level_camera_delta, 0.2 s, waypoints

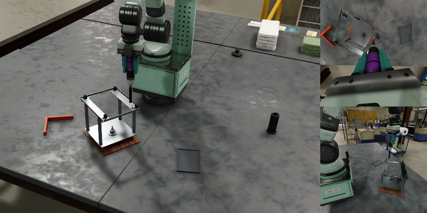R -92 654 1329, 0 100 0, 98 0 -19, 33. Camera 1026, 2 53 85, 100 -4 0

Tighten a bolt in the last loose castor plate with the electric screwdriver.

R518502512500500500467
